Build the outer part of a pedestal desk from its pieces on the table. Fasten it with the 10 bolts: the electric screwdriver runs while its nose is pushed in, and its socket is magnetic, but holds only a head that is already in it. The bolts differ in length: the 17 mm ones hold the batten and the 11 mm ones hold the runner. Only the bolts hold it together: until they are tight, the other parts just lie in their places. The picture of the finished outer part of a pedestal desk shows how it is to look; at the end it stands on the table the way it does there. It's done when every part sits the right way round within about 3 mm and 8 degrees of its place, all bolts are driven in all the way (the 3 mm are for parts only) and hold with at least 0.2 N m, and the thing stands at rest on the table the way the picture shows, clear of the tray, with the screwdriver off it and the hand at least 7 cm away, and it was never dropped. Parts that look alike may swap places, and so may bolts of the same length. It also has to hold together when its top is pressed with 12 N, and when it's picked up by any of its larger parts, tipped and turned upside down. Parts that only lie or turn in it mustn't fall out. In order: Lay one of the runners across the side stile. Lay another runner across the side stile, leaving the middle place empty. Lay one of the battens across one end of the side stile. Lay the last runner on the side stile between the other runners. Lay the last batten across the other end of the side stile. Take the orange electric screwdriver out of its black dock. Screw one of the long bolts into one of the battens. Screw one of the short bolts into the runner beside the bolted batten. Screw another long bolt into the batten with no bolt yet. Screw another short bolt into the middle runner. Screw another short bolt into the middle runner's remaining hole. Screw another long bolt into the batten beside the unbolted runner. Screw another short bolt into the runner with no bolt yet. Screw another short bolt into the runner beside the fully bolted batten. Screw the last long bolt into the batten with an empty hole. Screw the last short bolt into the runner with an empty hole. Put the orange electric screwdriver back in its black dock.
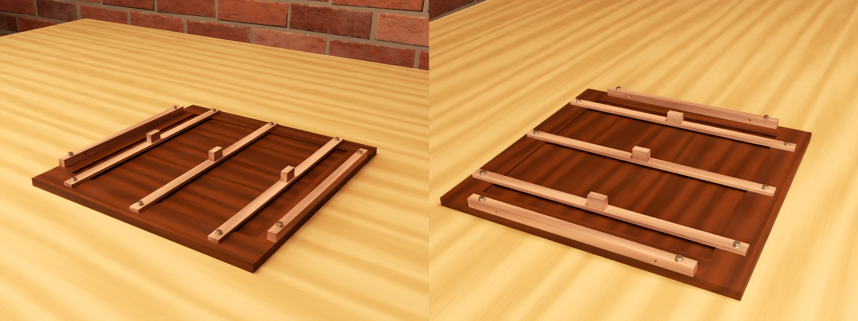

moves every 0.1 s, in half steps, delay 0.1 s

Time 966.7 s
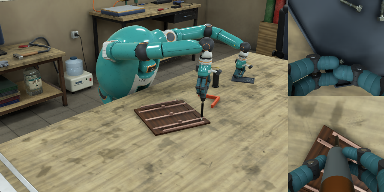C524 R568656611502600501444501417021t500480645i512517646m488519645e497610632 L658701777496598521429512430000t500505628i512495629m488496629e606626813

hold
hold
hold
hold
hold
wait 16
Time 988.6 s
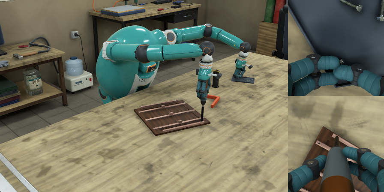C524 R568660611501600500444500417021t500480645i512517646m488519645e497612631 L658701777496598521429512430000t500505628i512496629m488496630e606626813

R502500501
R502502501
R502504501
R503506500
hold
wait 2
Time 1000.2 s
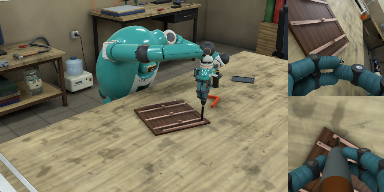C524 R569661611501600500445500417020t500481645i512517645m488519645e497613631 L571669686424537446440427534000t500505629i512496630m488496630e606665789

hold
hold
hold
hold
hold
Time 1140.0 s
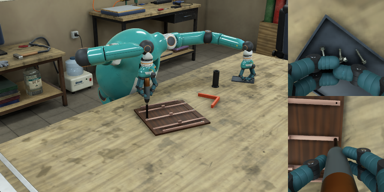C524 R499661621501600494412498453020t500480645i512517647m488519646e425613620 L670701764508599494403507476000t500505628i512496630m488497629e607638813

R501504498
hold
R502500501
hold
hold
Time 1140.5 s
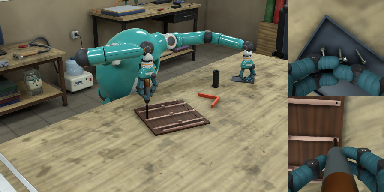C524 R499662621501600494412498453020t500481645i512517647m488519646e425613620 L670701764508599494403507476000t500505628i512496630m488497629e607638813

R500500500
hold
R500502500t500522490i500484494m500481492
R500506500t500523489m500480492
R500510500i500483494
Rt500523489
R500508500
R499510502
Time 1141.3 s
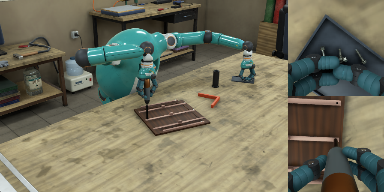C524 R499663621501600494412498453020t500481645i512517646m488519646e425614620 L670701764509599494403507476000t500505628i512496630m488497629e607638813

Ri500483493
R498510499
hold
R501510498
hold
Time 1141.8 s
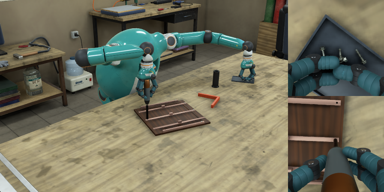C524 R499664621501600494412498453020t500481645i512517646m488519646e424614620 L670701764509599494403507476000t500505628i512496630m488497629e607638813

R500510500m500479492
R499510502
hold
R500510500
hold
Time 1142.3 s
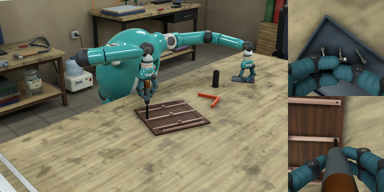C524 R499664621501600494412498453020t500481645i512517646m488519646e425614620 L670701764509599494403507476000t500505628i512496630m488497629e607638813

hold
hold
R500510500
Re505544489
R500510500 L499504502m500502499e500494500
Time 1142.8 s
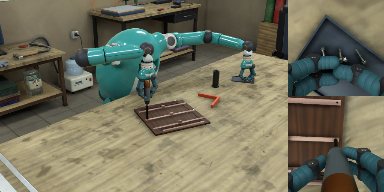C524 R499664621501600494412498453020t500481645i512517646m488519646e425614620 L670701764508599494403507476000t500505628i512496630m488497629e607638813

R498512499 L498496499t500497499i500502499m500501500
Ri500482493m500481493 L498484496t500498499
L492468494499502502500
L485452487496502505500i500501499
L472452474493504510500t500499499
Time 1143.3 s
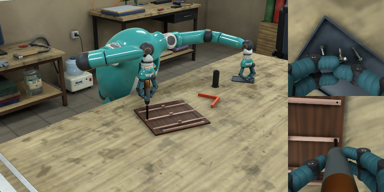C524 R499664621501600494412498453020t500481645i512517646m488519646e425618619 L669698763508600494403506476000t500505629i512496630m488497630e607635814

R500512500 L458458462491504513500m500501500
L447464454488506516500i500501500
L440466449487506518500
L436468446486506519500t500499500
L431470445485508521500
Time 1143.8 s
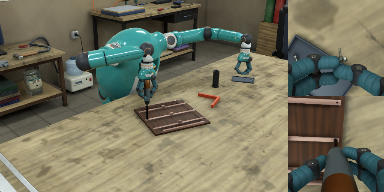C524 R499664621501600494412498453020t500481645i512517646m488519646e425618619 L657687753495599485402492481000t500505629i512496630m488497630e606631814

L429472444484508523500
R500512500 L428472443482508524500
L427476440482508524500m500500499
L427478437484506523500
L429482438484506523500
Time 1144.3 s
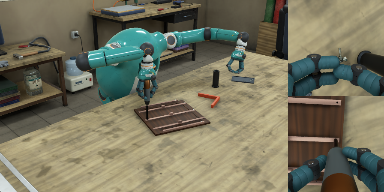C524 R499665621501600494412498453020t500481645i512517646m488519646e425618619 L637679737474592471405470491000t500506629i512496631m488496630e607633813

L429484438482508521500m500501500
L429486438482508521500
R500512500 L426484439481506523500
L424484438481506523500
L421486438482506521500
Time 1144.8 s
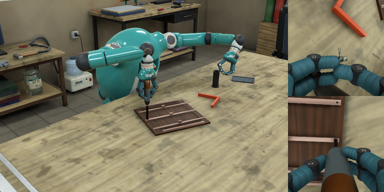C524 R499665621501600494412498453020t500481645i512517646m488519646e425618619 L618674722456581461412453502000t500505629i512496631m488496630e609641809

L420492440482506521500e504536481
R498512499 L422496441480506520500
L421496438480506520500
L420492437479506522500
Ri500483493 L420496440482506521500
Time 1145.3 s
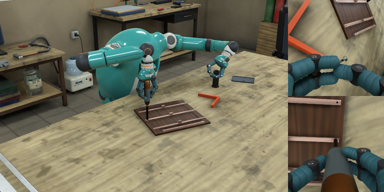C524 R499665621501600494412498453020t500481645i512517646m488519646e425619619 L593671703437560451425436518000t500505629i512496631m488496630e610652802

L425498443483506520500
L436498449484504518500
L448498455487502515500
L463500469490502510500
L477500481494502505500
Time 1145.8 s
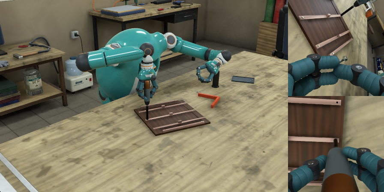C524 R499665621501600494412498453020t500481645i512517646m488519646e425619619 L574669689426540447438428531000t500505629i512496630m488496630e608666791

L490500490
L498502496499500502500
L500502500
hold
hold
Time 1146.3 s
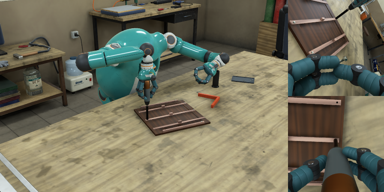C524 R499665621501600494412498453020t500481645i512517646m488519646e425619619 L571669687424537446441427534000t500505629i512496630m488496630e607668789

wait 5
Rt500522490m500481493
R496508495506500499500t500521491i500484494m500482494
R493504485512500497500t500520492i500485494m500483494
R488502472521500491500t500519492m500484494
R484504461529500487500i500486495
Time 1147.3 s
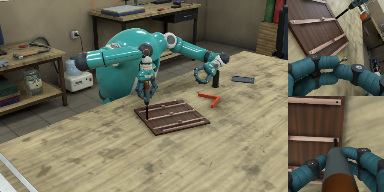C524 R498664619503600500412503453020t500481645i512517646m488519646e424618619 L571669687424537446441427534000t500505629i512496630m488496630e607668789

R481508454535500483500t500518493
R482514453537500483500m500485495
R483518455536500484500
R482518460533500485500t500518493i500487495
R487506471525500489500
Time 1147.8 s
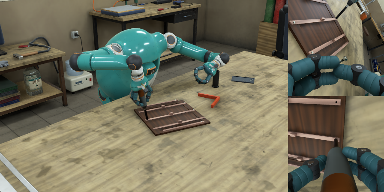C524 R494666608517593532414530459020t500481645i512517646m488519646e417619622 L571669686424537446441427534000t500505629i512496630m488496630e607668789

R491490481516500492500
R504466498506500495500
R515446516501500496500
R534442542495500494500
R547448561493500493500
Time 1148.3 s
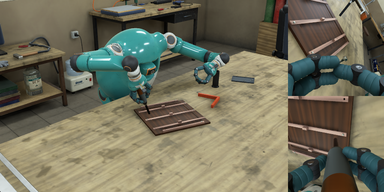C524 R495659608524588541416540462020t500481645i512517646m488519646e418620621 L571669686424537446441427534000t500505629i512496630m488496630e607668789

R552450568491500491500
R552450568493500490500
R554450569493500490500t500517493
R553450570493500490500
R555450574493500490500e535490489
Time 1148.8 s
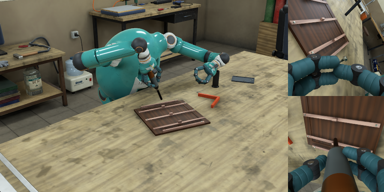C524 R510646626531589533420543458020t500481645i512517646m488519646e421618620 L571669686424537446441427534000t500505629i512496630m488496630e607668789

R557452578493500490500
R560456581493500490500
R560464578493500490500
R561466576493500490500e569484493
R560468578493500490500 Le504498501
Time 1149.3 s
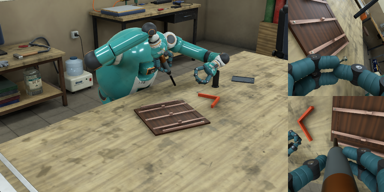C524 R526634647540588526424547455020t500481645i512517646m488519646e436616617 L571669686424537446441427534000t500505629i512496630m488496630e607668789

R557470578491500491500
R552472578491500491500
R552482575493502493500
R553484570494500491500
R550492561494500491500
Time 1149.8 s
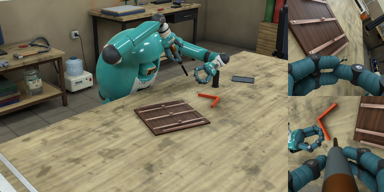C524 R542627668546587519428549452020t500481645i512517646m488519646e457609617 L571669686424537446441427534000t500505629i512496630m488496630e608668790

R544502549495500494500
R526510529
R511516513
R502512504
R500504500
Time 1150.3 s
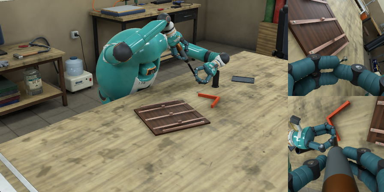C524 R550630677549586516429550450020t500481645i512517646m488519647e470607620 L571669686424537446441427534000t500505629i512496630m488496630e608668790

hold
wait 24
Ri500487496
hold
hold
Ri500487495
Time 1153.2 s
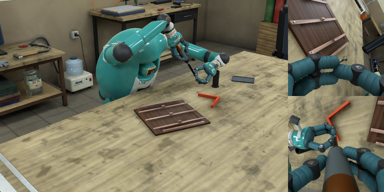C524 R550630677549585517430550450020t500481645i512517647m488519647e470608620 L571669686424537446441427534000t500505629i512496630m488496630e608668790

hold
hold
hold
hold
hold
hold
hold
hold
hold
Rm500484494
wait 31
R503498502499500502500
R509498501498498506500
R518496503497498510500
R524496505497496515500
R528496506496496519500
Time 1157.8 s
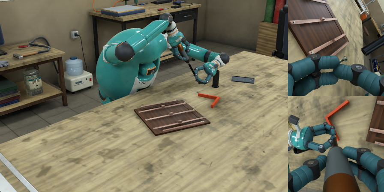C524 R552630677545588516428547449020t500481645i512517647m488519647e474607621 L571669686424537446441427534000t500505629i512496630m488496630e608668790

R531496505496496519500
R524496505496496512500
R513496502497498508500
R504498501
hold
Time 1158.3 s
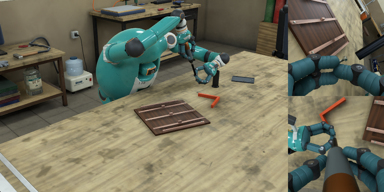C524 R558629678532594515424535445020t500481645i512517647m488519647e485604627 L571669686424537446441427534000t500505629i512496630m488496630e608668790

hold
hold
hold
hold
R500498500
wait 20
L499498502
L494496505
L492492504
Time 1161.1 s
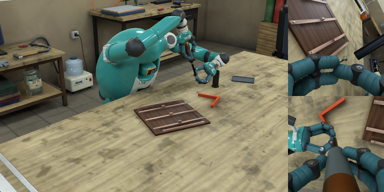C524 R558629678532594514424534445020t500481645i512517647m488519647e486603627 L571669687424537446441427534000t500505629i512496630m488496630e608668790

L496490502
L498490499
L498494499
L498496499
L497498500
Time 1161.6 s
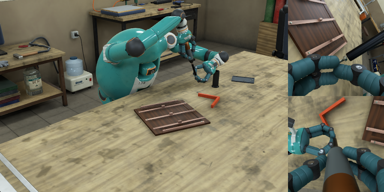C524 R558629678532594514424534445020t500481645i512517647m488519647e486603627 L569667687424537446441427534000t500505629i512496630m488496630e608667790

hold
L500500503
hold
L498500499
L497500498
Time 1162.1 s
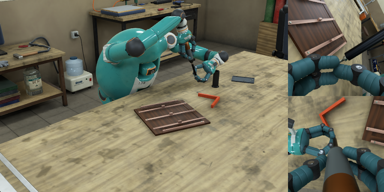C524 R558629678532594514424534445020t500481645i512517647m488519647e486603627 L569666687424537446441427534000t500505629i512496630m488496630e608667790

L498500496
L501500496
L504498498
L504496501
L502496504
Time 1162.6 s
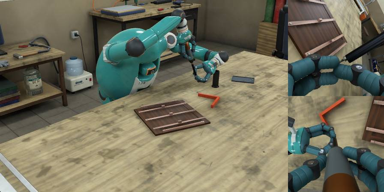C524 R558629678532594514424534445020t500481645i512517647m488519647e486603627 L569666686424537446441427534000t500505629i512496631m488496630e608667789

hold
L497498500
L497498498
hold
L500502500
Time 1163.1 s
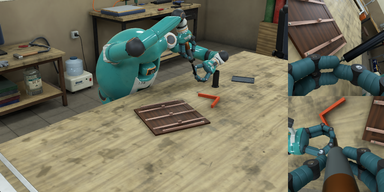C524 R558629678532594514424534445020t500481645i512517647m488519647e486603628 L569666687424537446441427534000t500505629i512496631m488496630e608666789

R500498500502500501500 L502506501
L503510502
L503516502
L505518504
L505516504
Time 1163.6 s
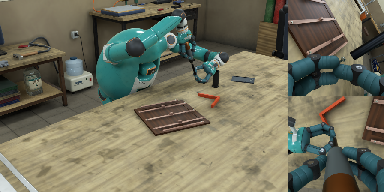C524 R558629678531594515424534445020t500481645i512517647m488519647e486604628 L570668687424537446441427534000t500505629i512496631m488496631e608667790

L504514501
L504510498
L504504498
hold
hold
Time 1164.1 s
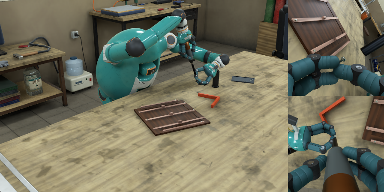C524 R558629678531594515424534445020t500481645i512517647m488519647e486604628 L571671687424537446441427534000t500505629i512496631m488496630e607669790

hold
hold
hold
hold
hold
hold
hold
hold
Rt500516494
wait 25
L497496500
L492484501
L489476502
L493482500
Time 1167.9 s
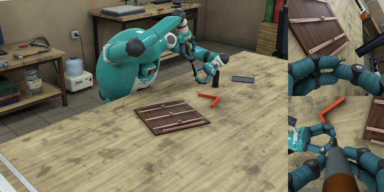C524 R558629678531594515424534445020t500481645i512517647m488519647e486604628 L570669687424537446441427534000t500505629i512496631m488496631e607668790

L497488498
L498492499
L499494502
L500496500
L498498499
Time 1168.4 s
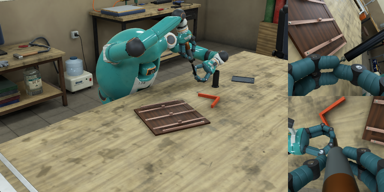C524 R558629678531594515424534445020t500481645i512517647m488519647e486604628 L569666687424537446441427534000t500505629i512496631m488496631e608667790

hold
L498500499
L500500497
L502500497
L504498501
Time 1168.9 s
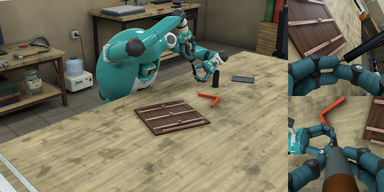C524 R558629678531594515424534445020t500481645i512517646m488519647e486604628 L569666687424537446441427534000t500505629i512496631m488496631e608667789

L504498505
L501498506
Ri500487495 L495498504
L494500501
L496500499
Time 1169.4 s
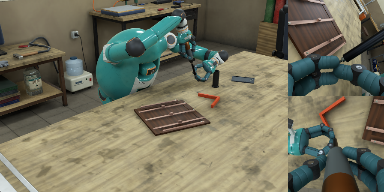C524 R558629678531594515424534445020t500481645i512517646m488519647e486604628 L569665687424537446441427534000t500505629i512496631m488496631e608666790

L498498499
L501496498
L501498498
L501500498
L502504501
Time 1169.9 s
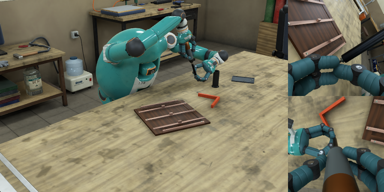C524 R558629678531594515424534445020t500481645i512517646m488519647e486604628 L569665687424537446441427534000t500505629i512496631m488496631e608666790

L505510504
L505514504
L505514504
L505516504
L504514501
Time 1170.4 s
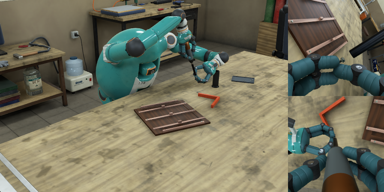C524 R558629678531594515424534445020t500481645i512517646m488519647e486604627 L570668688424537446441427534000t500505629i512496631m488496631e608667791

L504510498
L505504496
hold
hold
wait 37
L496494499
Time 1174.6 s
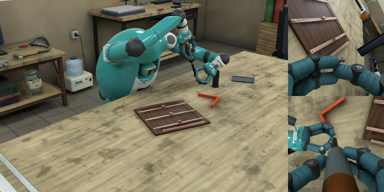C524 R558629678531594515424534445020t500481645i512517646m488519647e486604628 L571670687424537446441427534000t500505629i512496631m488496631e607668790

L489484502
L489482502
L493486500
L497490498
L500492497
